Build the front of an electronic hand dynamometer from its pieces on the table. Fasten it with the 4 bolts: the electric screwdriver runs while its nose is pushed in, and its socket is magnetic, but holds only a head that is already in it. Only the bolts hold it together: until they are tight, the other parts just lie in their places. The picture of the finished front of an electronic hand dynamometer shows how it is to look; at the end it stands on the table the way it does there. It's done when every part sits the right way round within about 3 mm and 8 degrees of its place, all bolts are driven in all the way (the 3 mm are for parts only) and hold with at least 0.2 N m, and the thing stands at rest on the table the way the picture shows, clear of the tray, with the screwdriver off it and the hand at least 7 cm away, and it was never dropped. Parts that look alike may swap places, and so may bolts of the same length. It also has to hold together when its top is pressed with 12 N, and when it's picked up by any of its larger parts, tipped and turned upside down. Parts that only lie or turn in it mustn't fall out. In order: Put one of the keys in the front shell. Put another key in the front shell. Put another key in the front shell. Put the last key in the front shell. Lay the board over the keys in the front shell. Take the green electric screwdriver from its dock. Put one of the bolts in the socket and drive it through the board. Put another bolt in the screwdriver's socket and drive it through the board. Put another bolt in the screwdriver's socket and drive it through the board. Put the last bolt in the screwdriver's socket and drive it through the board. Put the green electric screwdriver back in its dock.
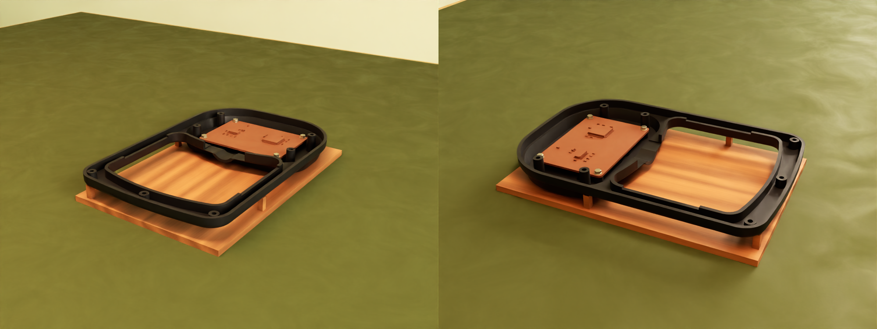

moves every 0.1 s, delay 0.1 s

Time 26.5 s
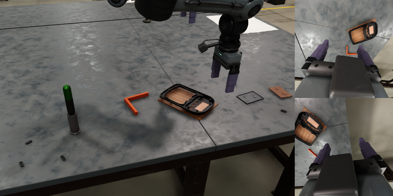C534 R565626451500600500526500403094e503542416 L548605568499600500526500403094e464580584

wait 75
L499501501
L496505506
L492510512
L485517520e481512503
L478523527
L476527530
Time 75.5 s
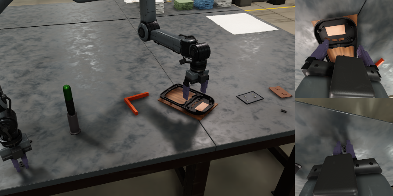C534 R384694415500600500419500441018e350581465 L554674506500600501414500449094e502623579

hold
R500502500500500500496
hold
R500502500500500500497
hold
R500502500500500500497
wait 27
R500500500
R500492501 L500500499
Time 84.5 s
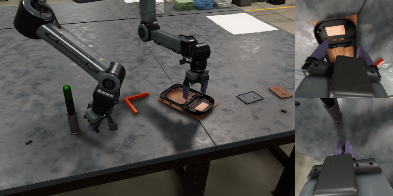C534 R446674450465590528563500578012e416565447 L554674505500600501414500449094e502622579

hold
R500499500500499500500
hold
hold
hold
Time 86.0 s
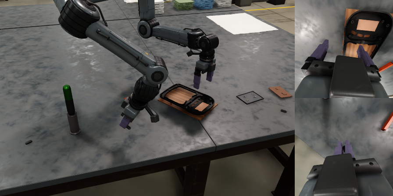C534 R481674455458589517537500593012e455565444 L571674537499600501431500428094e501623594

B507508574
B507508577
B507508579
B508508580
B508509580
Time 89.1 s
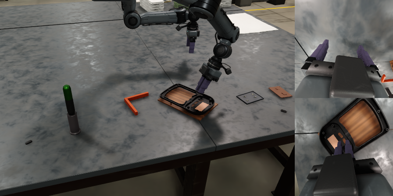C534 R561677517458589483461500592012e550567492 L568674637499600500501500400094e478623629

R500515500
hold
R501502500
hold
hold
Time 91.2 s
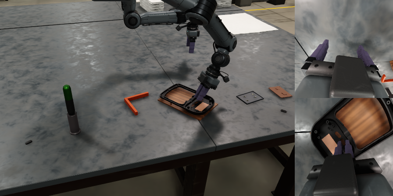C534 R561687517459589483461500592012e548573498 L567674637499600500501500400094e478623629

R500503500500499500504
hold
R500501501500500500500
hold
hold
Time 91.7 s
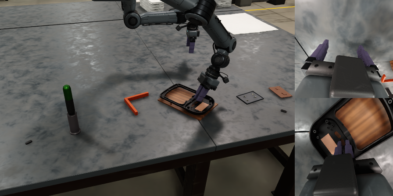C534 R561688517459589483461500592016e548574499 L567674637499600500501500400094e478623629

R500500499
hold
R500499500
R500496500
R501494500
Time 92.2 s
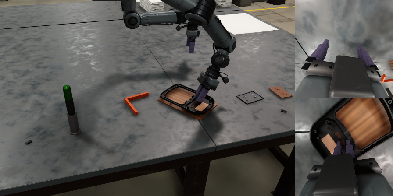C534 R560687517459589483461500592016e548573498 L567674637499600500501500400094e478623629

R500494500
R499496500
hold
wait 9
R500500500500500500484
R501501500501500498500
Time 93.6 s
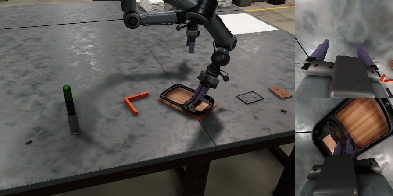C534 R560686517459589483461500592016e548572497 L568674637499600500501500400094e478623629

R502501499503500494500
R503501499505500490500
R503501498506500486500
R503503500507501484500
R502504501507501484500
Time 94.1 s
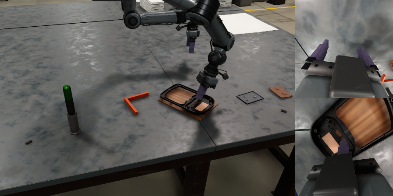C534 R562686516475596489461500592000e546569480 L568674637499600500501500400094e478623629

R501504501506500488500
R500504501504500492500
R500504501502500495500
R500504500501500498500
R501504500
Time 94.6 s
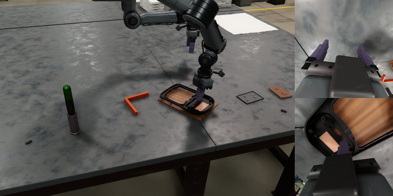C534 R562689517492600496461500592000e542569472 L567674637499600500501500400094e478623629

R502503500
R503502502
R505501502
R506501502
R505501502
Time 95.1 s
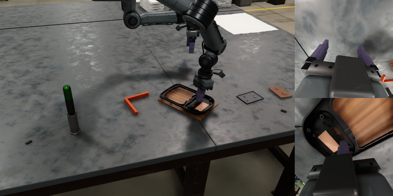C534 R564690517492600497461500592000e543569474 L567674637499600500501500400094e478623629

R503502502
R502503501
R501502501
hold
hold
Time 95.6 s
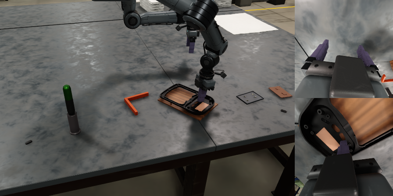C534 R565690518492600497461500592000e543570475 L567674637499600500501500400094e478623629

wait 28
R500497501
R500491501
R501482500
R501474499
R500475499
R500481500
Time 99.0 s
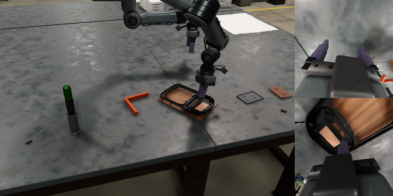C534 R565681518492600497461500592000e543564471 L568674637499600500501500400094e478623629

R499490501
hold
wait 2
R500500500
hold
B500499495
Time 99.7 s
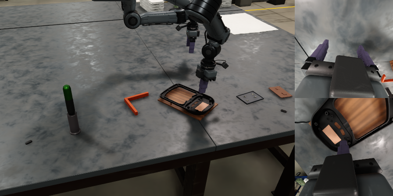C534 R565678518492600497461500592000e543562470 L568674637499600500501500400094e478623629

B499497488
B498494480
B497491473
B496489466
B496488458
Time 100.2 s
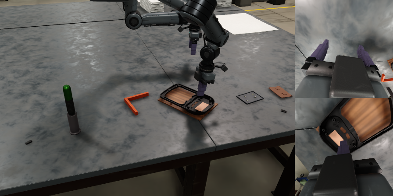C534 R560678508492600497468500595000e533562460 L571674626499600500494500400094e482623623

B495486451
B494484446
B494483441
B493482435
B492480430
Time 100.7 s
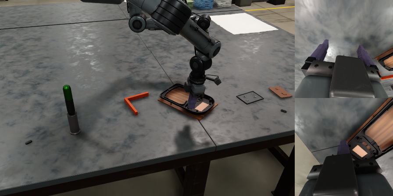C534 R542678481492600499488500599000e505562438 L577674594499600500474500404094e489623609

B492479426
B492478424
B491477421
B491477420
B491477418
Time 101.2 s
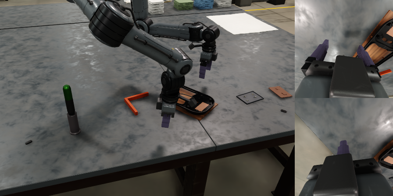C534 R508678449492600501517500599000e459562419 L574674548499600501447500415094e494623587

B491477418
B491477419
B491477420
B491477422
B492478425
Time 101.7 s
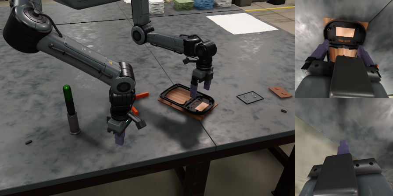C534 R463678428492600504546500589000e407562414 L556674501499600501423500436094e492623563

B493479428
B493481432
B493482437
B494483442
B495485449
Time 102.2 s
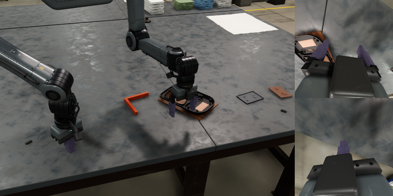C534 R421678422494600506568500573000e365562422 L530674468500600501409500458094e486623545

B495487455
B496489462
B497491468
B498493476
B498495484
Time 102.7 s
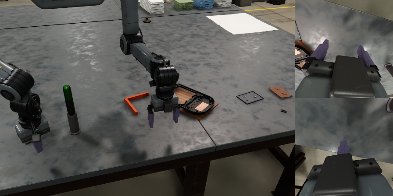C534 R397678423495600507578500562000e343562431 L512674452500600501404500472094e480623536

B499498492
hold
hold
hold
hold
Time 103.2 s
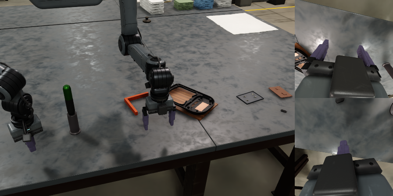C534 R394678423495600507580500561000e341562432 L510674451500600501403500474094e479623535

hold
hold
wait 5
R500500500500500500526
R499500502500503500500
R498500504500506500500
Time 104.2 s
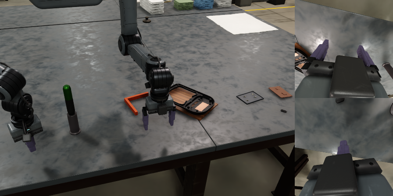C534 R394678424495600507581500559003e341563433 L509674450500600501403500474094e479623535

R497500508499511500500
R495500511499515500500
R495500513499517500500
R495499512499518500500
R496500512499518500500
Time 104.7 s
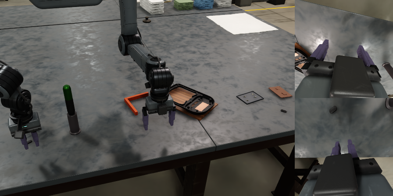C534 R391678430497600506594501535026e335565435 L509674451500600501403500474094e479623535

R495501513499517500500
R495501513499517500500
R495500513499518500500
R495500512499518500500
R495501512499517501500
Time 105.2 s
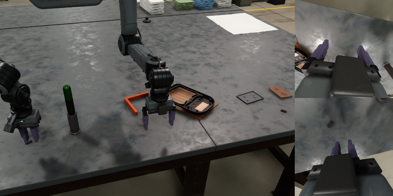C534 R389678437499600505600501501026e328567438 L509674450500600501403500474094e479623535

R495502512499517501500
R495503512499518500500
R495503512499518500500
R495504513499517500500e493503505
R495505512499517500500
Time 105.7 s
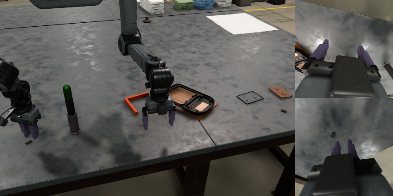C534 R386679443499600503595502468026e324570442 L509674451500600501403500474094e479622535

R495505512499518500500
R495506511499518500500
R495506511499517500500
R496505511499517500500
R496504510499517500500
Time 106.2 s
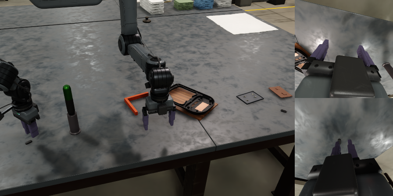C534 R384682450500600501579501438026e320573446 L509674451500600501403500474094e479622536

R496503508499513500500
R497502506499508500500
R499501503499504500500
R500501501500502500500
hold
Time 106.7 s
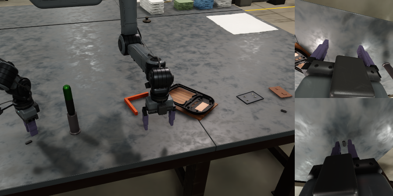C534 R383683453500600500568500427026e318575448 L509674451500600501403500474094e479622536

hold
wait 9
R499500500500500500496
R497505498
R493511496500499500500
R492514496500499500506
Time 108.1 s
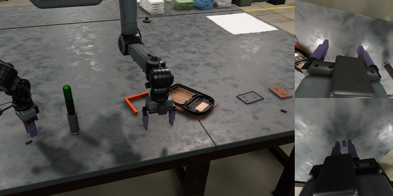C534 R381686452500600500569500427026e318575448 L509674450500600501403500474094e479622536

R494515496
R496513497
R498511499
R500508500e505502498
R500505500
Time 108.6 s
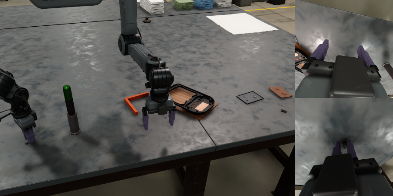C534 R379693451500600500569500428022e319578449 L509674451500600501403500474094e479622536

R500503499
R499503500
R500503500
R500503500
hold
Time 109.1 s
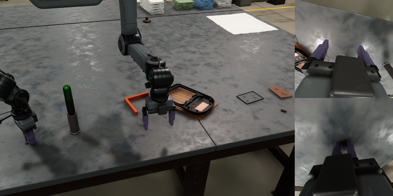C534 R379694451500600500569500428022e319578449 L509674450500600501403500474094e479623536

R500502500
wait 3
R500501500
R500499499
R500498499
R500498499
hold
hold
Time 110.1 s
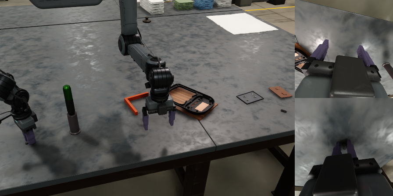C534 R379693450500600500569500428022e319578449 L509674451500600501403500474094e479623535

hold
R500500500500500501496
hold
hold
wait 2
R500500500500500499496
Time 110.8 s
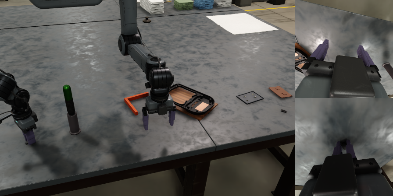C534 R379693450499600500569501428018e319578448 L509674451500600501403500474094e479623535

hold
R499500500500500500496
R500500500
R500500500500500500497
hold
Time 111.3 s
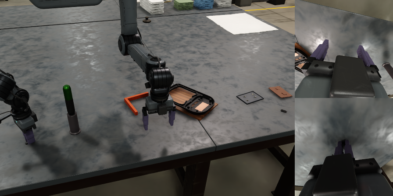C534 R379693450500600500569500428011e319578449 L509674451500600501403500474094e479623536

hold
hold
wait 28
R500495500
R500489500
R499478500
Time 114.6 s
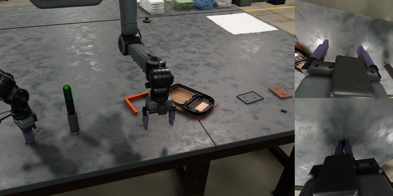C534 R379692450500600500569500428010e318577449 L509674451500600501403500474094e479623536

R499467500
R500468499
R500478500
R500489501
hold
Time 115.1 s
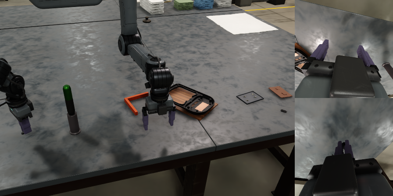C534 R379678450500600500569500428010e314571448 L509674450500600501403500474094e479623535

hold
hold
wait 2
L499500497499501500500
L497499491497502499500
L495498484494503498500
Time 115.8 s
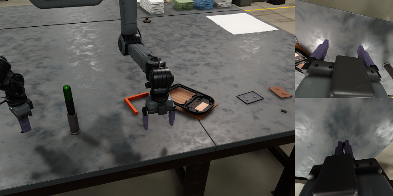C534 R379678450500600500569500428010e314571448 L509674450500600500403500475094e479623535

L492498477492504497500
L489497471490506496500
L485495466488507495500
L480494462485508495500
R500499500 L474493459483510495500e509500500
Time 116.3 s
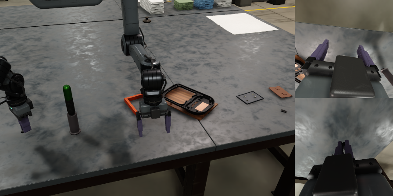C534 R379678450500600500569500428010e314571448 L502672434506598481401503485094e484622534

L468491458481512495500
L462489458480514495500
L456489461478515495500
L450488465477516496500
L444487469476518497500e514497498
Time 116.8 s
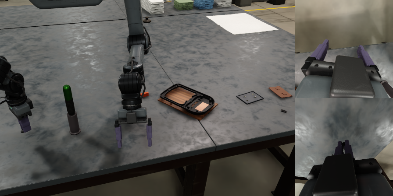C534 R379677450500600500569500428010e314571448 L482667412505583445401511508094e491622533

L440485473475519497500e517496495
L439482477475521498500e518495491
L439481482476523499500e518494487
L441480486476524500500e518493483
L446481492477525501500e518491480
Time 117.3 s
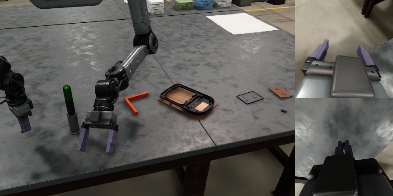C534 R379677450500600500569500428010e314571448 L449658400479551417410524537094e500619526

L450481497479525502500e518489478
L457484503481526502500e518487476
L463487509483526502500e518486476
L471490514486525503500e517485476
L479493517488524503500e516485478
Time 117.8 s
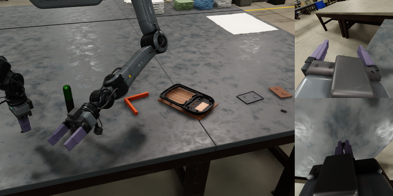C534 R379677450500600500569500428010e314570448 L424649402439519423434540563094e509612514

L487496519490523503500e515484479
L493498521491521503500
L500500521493519502500e513485483
L503501521495518502500
L508500517497516502500
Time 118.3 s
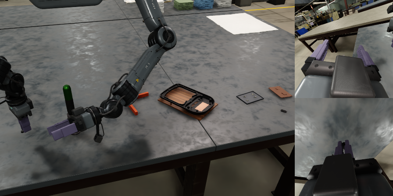C534 R379677450500600500569500428010e314571448 L420648413413505451460549578094e516604505

L509500515498513502500e509487488
L509500514498511501500
L509500511499509501500
L508500508500506501500
L505500506500504501500
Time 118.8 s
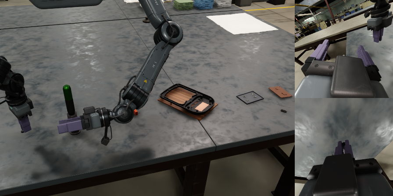C534 R379677450500600500569500428010e314571448 L425648421404501471475550583094e520599500

L503500503
L501500501500501500500
hold
hold
hold
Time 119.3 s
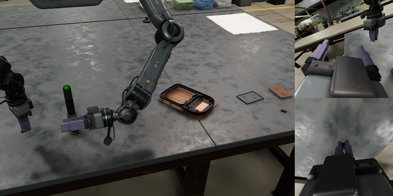C534 R379677450500600500569500428010e314571448 L426648422404501474478550584094e520598500

hold
L499500499500500500460
R503499498501500497500 L494500498500500500460
R505498495502500494500 L489500497500500500460
R507495491503500489500 L483500494
R510493489504500485500 L479500493500500500460
R512491487504499483500 L480500494499500500460
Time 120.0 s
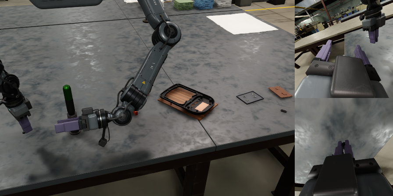C534 R382676447515599504568493427010e308568451 L419648420403500474478550584061e515600497

R513490486504499482500 L485501496500500500460
R513490487505500481500e486491509 L493500498
R513491487505500481500
R513490486505500482500
R512489487505500482500
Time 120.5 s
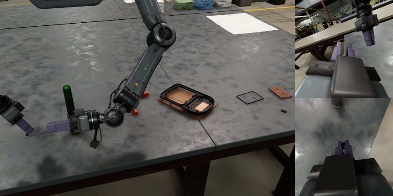C534 R389670439548587512563476427010e301565456 L415648419403500474478550584021e512600496

R512489487505500482500
R512489486505500482500
R512489486505500482500
R512489486505500482500
R512489486505500483500
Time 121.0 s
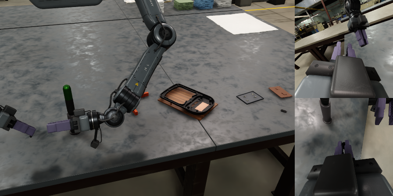C534 R396664431574565519553462424010e302567457 L415648419403500474478550584021e512600496

R511489486505500483500
R510488486504500482500
R509488487504500482500
R509487486505500482500
R509487486505500482500
